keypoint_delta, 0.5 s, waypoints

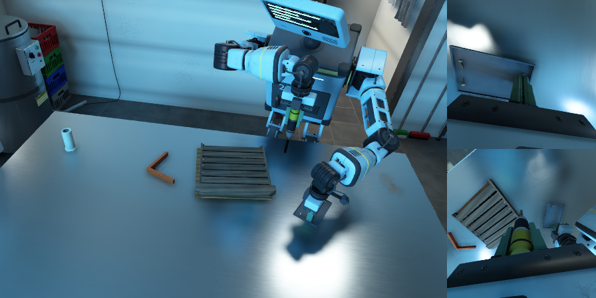R 298 653 993, 0 100 0, 93 0 -36, 32. L 384 922 781, 0 100 0, -58 0 -81, 2. Base. Camera 937, 5 63 78, 100 -7 0

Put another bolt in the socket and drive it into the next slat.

R500499500516501493483500505 L500464500495500503498499512 B500500500
